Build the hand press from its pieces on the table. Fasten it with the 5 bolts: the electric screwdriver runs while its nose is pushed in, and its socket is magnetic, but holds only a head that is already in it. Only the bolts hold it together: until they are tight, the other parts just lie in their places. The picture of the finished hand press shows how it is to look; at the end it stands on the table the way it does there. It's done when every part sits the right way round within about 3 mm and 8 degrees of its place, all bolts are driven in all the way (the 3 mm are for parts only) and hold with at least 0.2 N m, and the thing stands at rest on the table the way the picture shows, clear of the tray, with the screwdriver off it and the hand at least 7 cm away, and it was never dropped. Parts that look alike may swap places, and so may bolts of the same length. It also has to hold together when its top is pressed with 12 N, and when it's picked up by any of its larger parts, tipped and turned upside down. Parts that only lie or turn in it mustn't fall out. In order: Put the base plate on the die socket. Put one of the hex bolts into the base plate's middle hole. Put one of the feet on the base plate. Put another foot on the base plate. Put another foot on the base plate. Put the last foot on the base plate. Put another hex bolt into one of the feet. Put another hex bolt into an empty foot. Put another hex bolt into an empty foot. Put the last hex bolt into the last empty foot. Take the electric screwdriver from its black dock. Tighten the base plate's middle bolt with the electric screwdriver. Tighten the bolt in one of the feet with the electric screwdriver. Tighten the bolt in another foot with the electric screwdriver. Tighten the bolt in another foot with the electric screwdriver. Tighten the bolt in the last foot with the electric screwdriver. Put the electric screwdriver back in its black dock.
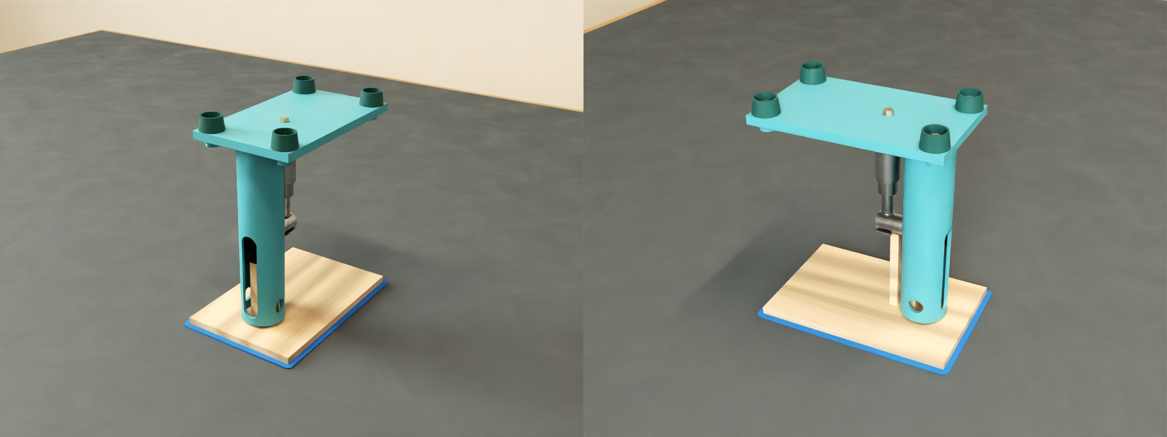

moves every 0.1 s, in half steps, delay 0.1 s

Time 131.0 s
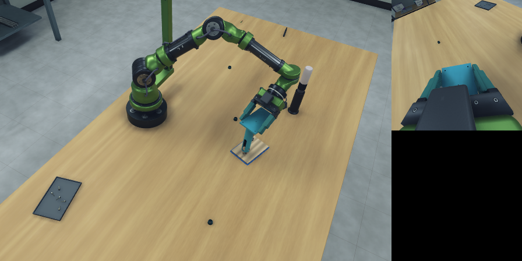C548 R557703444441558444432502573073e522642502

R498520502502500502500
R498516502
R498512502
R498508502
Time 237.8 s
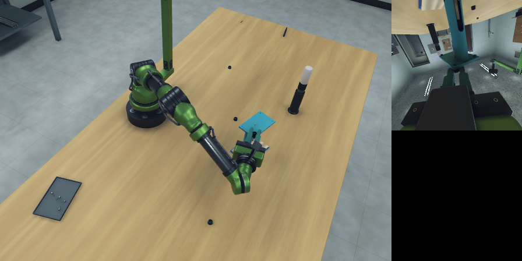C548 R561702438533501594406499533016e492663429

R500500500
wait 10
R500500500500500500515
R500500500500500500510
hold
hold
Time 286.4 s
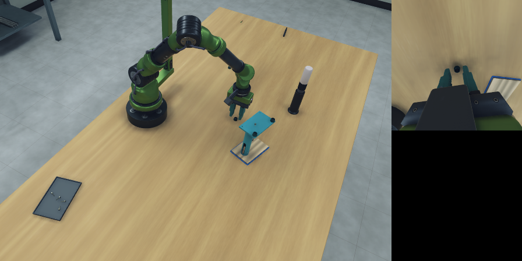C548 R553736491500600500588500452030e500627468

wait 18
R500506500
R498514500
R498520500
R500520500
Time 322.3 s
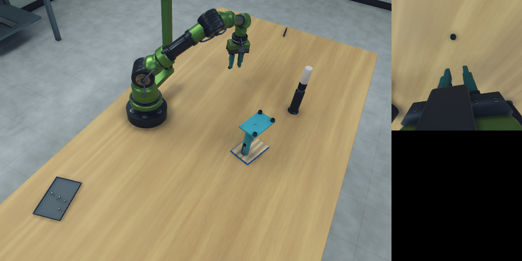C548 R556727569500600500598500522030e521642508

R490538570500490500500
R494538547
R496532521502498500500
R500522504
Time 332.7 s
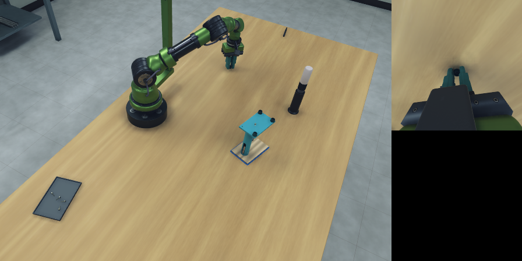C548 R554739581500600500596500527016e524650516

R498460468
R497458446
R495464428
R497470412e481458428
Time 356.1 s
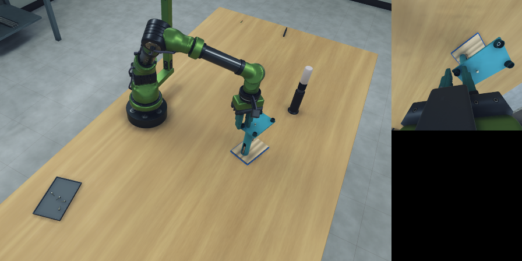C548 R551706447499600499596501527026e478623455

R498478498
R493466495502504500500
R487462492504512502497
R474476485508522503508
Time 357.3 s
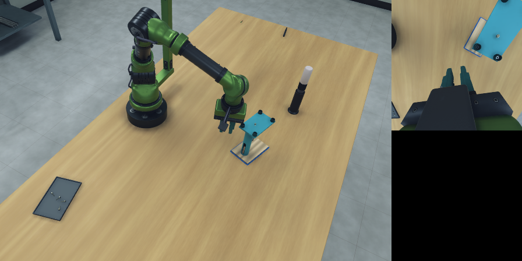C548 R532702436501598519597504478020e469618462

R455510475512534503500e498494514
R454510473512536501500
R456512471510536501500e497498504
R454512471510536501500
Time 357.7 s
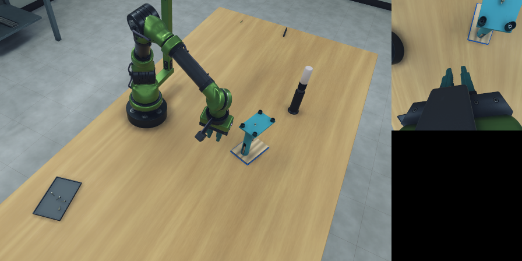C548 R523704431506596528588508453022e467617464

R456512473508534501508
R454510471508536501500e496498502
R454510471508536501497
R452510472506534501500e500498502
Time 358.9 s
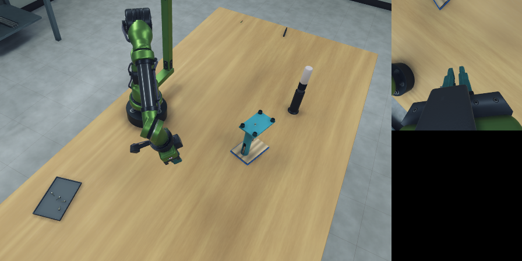C548 R491712412529592527526519405013e463617461

R448512472502536502500
R450510470502536500500
R446510468502538500508e497506488
R444512471500538502500
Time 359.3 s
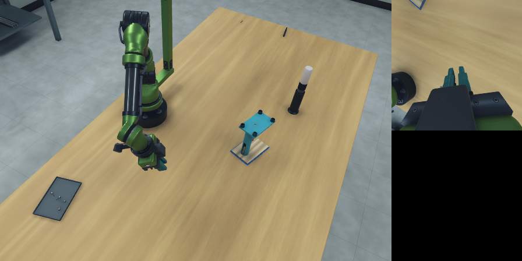C548 R480714406536591519499521402011e463619459

R442512473500536502500e499508488
R440512473500536502500e502508486
R442512473498536502500
R440512473498536502500
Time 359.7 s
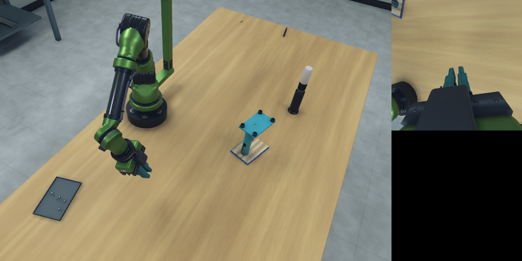C548 R467717400538592509472521406011e462620456

R436512473498538502500e498510482
R436512471498538502500
R440512469496536502500e500514480
R436512469496536502500
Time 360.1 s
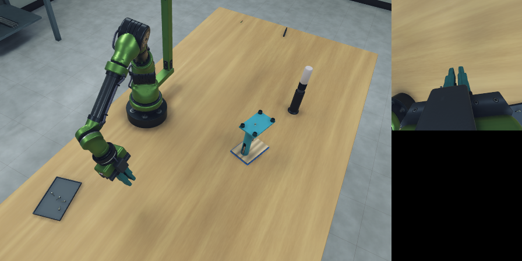C548 R454719394538592497447519417011e461623452

R436510471497536504500e504516479
R431510476495536505500
R431510480493536505500e498512484
R427512483493538505500e504516479
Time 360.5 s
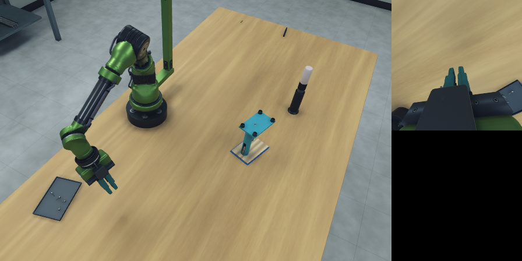C548 R442722388534593486429516432011e461625448

R429512482493536505500
R427512483493536507500
R425514483493536507500e499524474
R425512483493536505500e506530469
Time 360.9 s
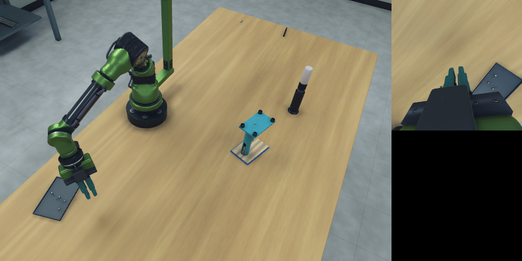C548 R424725384523593472410509457011e460630442

R427510483493536505500
R427512483493536507500e495528474
R430518484493534507500e500536468
R440526487493528505500
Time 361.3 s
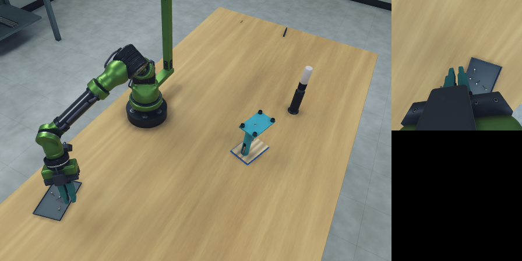C548 R408727380510592462402503482011e460637436

R454530489495522505500e493534475
R473528493
R492522497498504502500e504522485
R500512500
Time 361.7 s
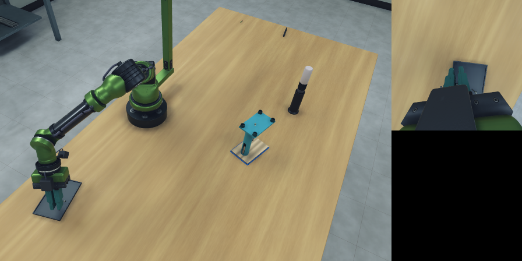C548 R400733378503591459400500495011e459643431

hold
hold
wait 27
R500502500
R500506498500498500500
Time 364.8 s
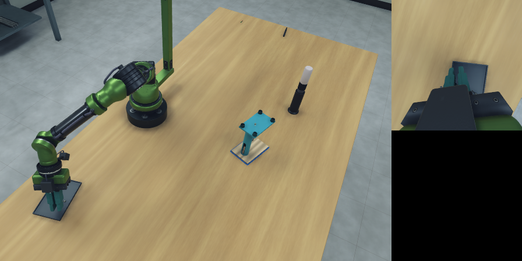C548 R400734378502591458400500495011e460644431

R500512498
R500516496500496500500e499516490
R500518496500496500500
R500516496500496500500e505520487
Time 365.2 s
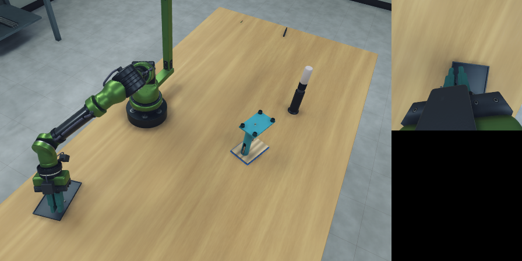C548 R400737377503591458400500493011e459646429

R500512498
hold
hold
R500500500500500500489
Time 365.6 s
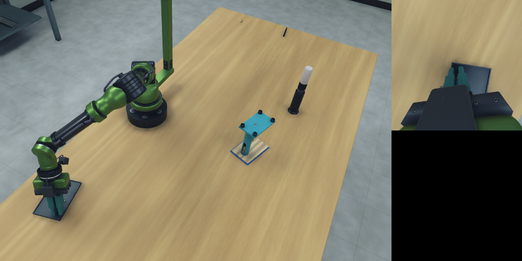C548 R400739377504591458400500491011e459648428

hold
hold
hold
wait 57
R500494500
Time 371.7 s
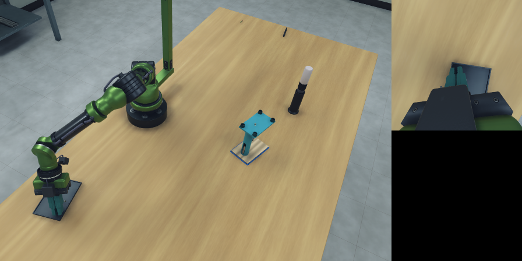C548 R400739377504591458400500491006e459648428

R502484502
R508464503497500494500
R516446502495502489500e504468520
R528428501490504481500
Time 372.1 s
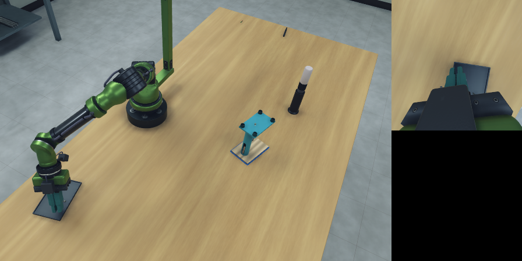C548 R401732378507590456400504492006e460644431

R542418501487504475500
R549414502486504469500
R552412500484504468500e499450544
R552408500482504466500
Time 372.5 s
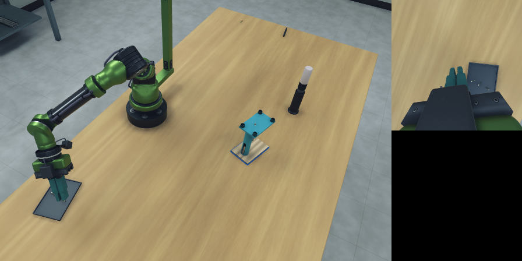C548 R412713378523581447403524494006e460632440

R551404502482504466500
R551404506486504467500
R554406510488504471500
R556408513495502476500e515462561
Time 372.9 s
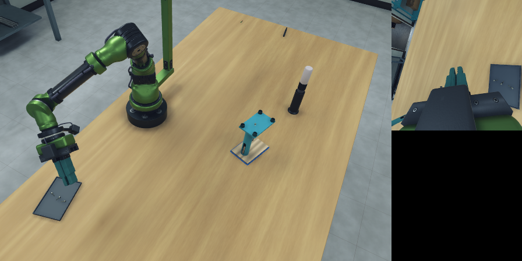C548 R423693379538568437411545494006e461622453

R558412513500498482500
R558416515509494489500
R559420519516492498500
R557428521523490507500
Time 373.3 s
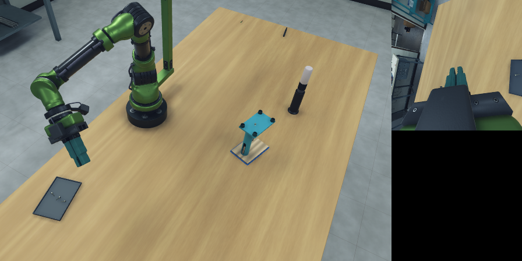C548 R435674383545568442415552495006e464615467

R553436524528486513500
R545448525528486517500
R537460524528486519500
R531468522529486521500
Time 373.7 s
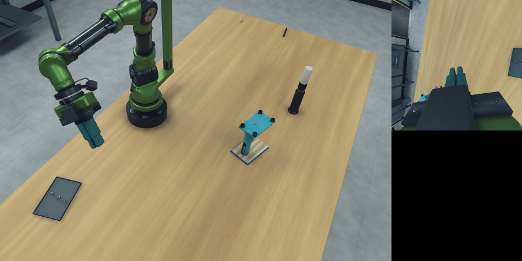C548 R445662388540583462409542496006e466613474

R529474521529486523500
R526476519529486523500
R526478519529488523500
R527480521527488525500
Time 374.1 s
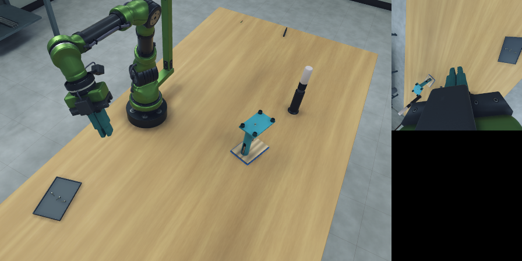C548 R451656392527595484404527495006e469614470

R531480520525488525500
R535480520523490527500e528512482
R539480521522490530500
R543482523520492532500
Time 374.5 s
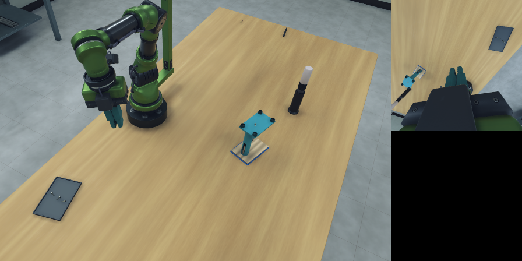C548 R458652397507600503401507490006e474616467

R545484525518494532500
R551486526514494535500
R556488528509496537500
R560492529505498538500
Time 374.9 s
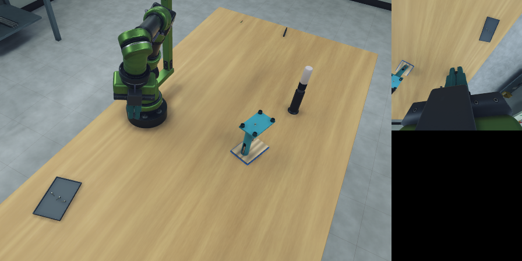C548 R469648402480597512403482486006e482618469

R562496529500500536500
R562498527496502537500
R564500527492502537500
R566502526486502536500
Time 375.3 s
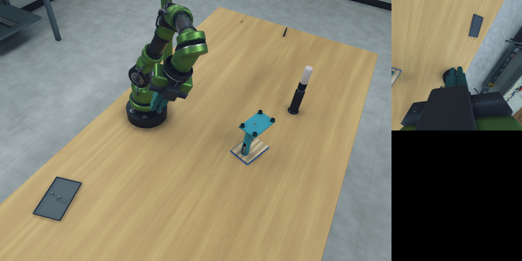C548 R483647408454588509411455488006e491619475

R567506524484504534500e552518532
R567506524482504530500
R567506524479504529500
R568504526475504527500
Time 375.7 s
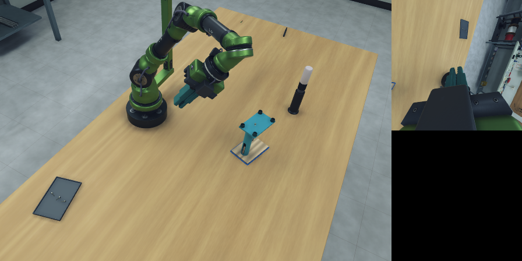C548 R498648414434575498425434498006e501623482

R570504530473502525500
R571502534468502520500
R569500536465500514500
R565496536465498506500
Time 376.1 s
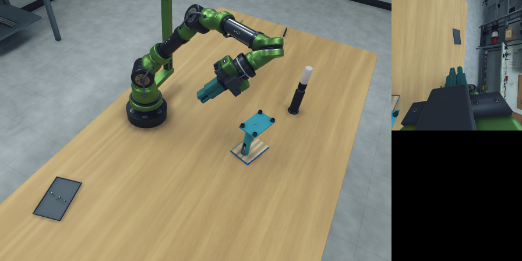C548 R513648421423562483436425516006e510628491

R561496537464498500500
R555492536463496496500
R547490535465494494500
R540488531466494488500
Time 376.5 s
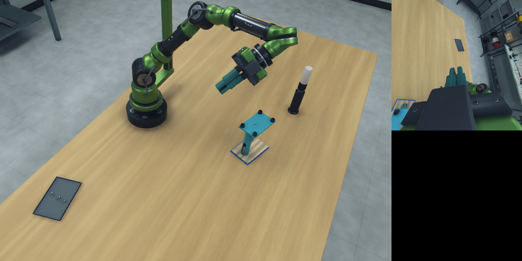C548 R525647429425556464434433534006e510629500

R538488530466492486500
R534486528466490484500
R530484529468490482500
R528482529469490480500
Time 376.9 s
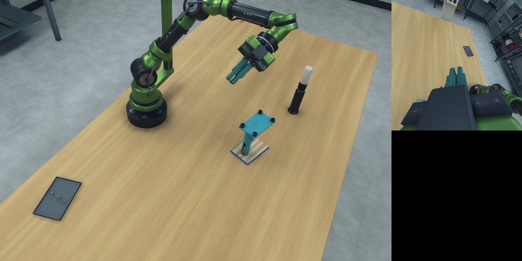C548 R532644435435553445424452543006e505626509

R526484529471490479500e456474519
R523484527471490479500e448468504
R523484527471488479500e449470496
R525486527471488479500e455474493
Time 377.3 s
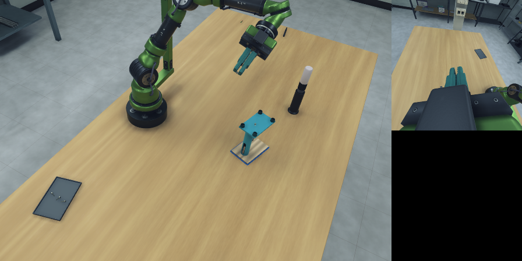C548 R538640441449548428414474544006e495620511

R525488527469488480500e461480491
R527490527469488480500
R528492529470488482500
R528498529470488482500e484492488
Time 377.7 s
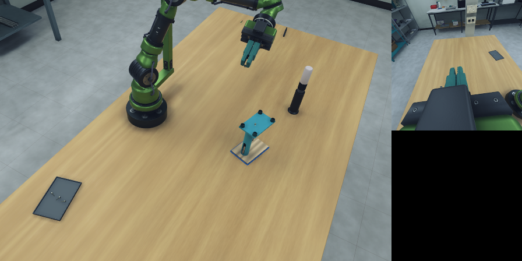C548 R544638448463536414408498539006e488616510

R531504526468488484500e495496489
R535514526466490486500e510504497
R541526525464490488500e525512503
R547542523465492494500e545522507
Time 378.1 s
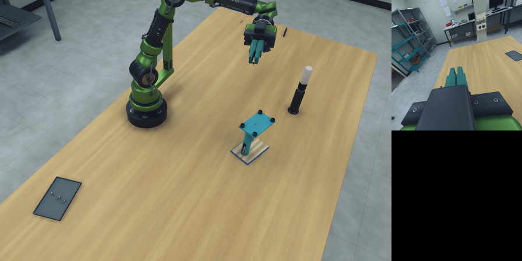C548 R552641453474517405406517529006e490617509

R555562518468494500500
R554578514473498507500
R548584510479502513500
R543588505484506516500
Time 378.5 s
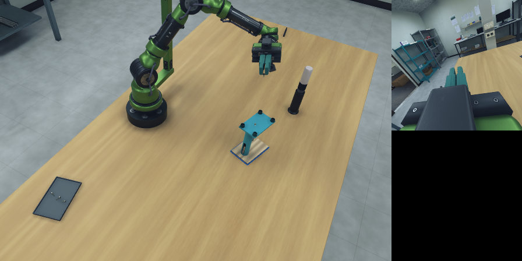C548 R563656457476495403404518523006e506628514

R540590499488508518500
R540590497488508520500
R542590495488508520500
R544588495488508520500
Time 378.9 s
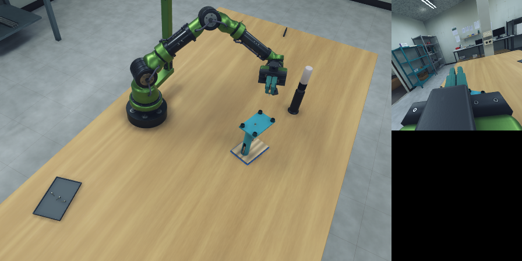C548 R572676456471482406404507528006e522647518

R544586495490508517500
R532576496494506513500
R518564498495502509500
R508548499
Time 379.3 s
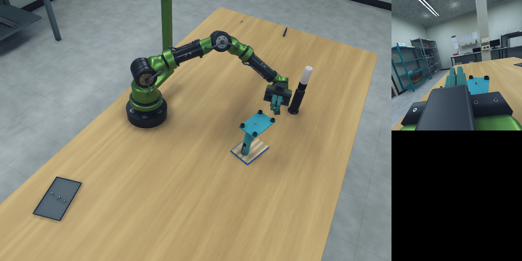C548 R579693456469473409405500533006e531667518

R504534500
R502518500
hold
hold
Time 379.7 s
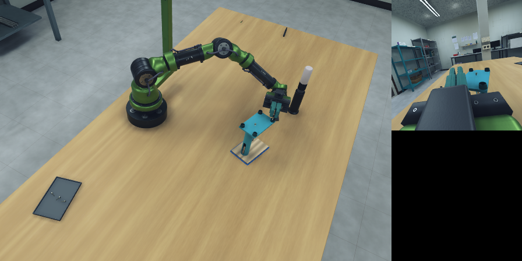C548 R579698455469473409405499532006e532671517

hold
R500500502
R500500502500502500500
hold
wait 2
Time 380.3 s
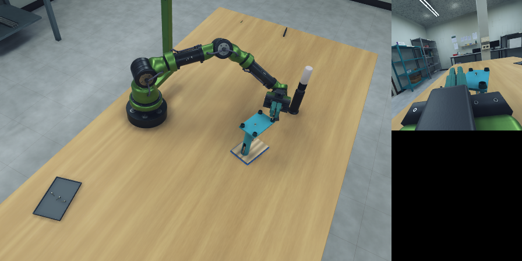C548 R579698456468473409406499533006e532672517

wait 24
R502502500496500502500
R504504500492500503500
hold
hold
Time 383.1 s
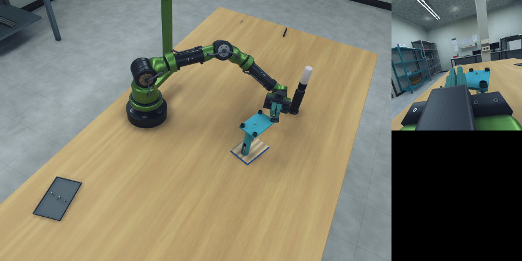C548 R580698456468469410406499533006e533674518

hold
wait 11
R500504500
R500508500
R500508500
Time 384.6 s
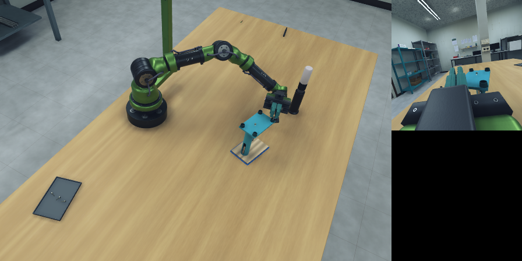C548 R580699456469470410406499533006e533675518

hold
hold
hold
hold
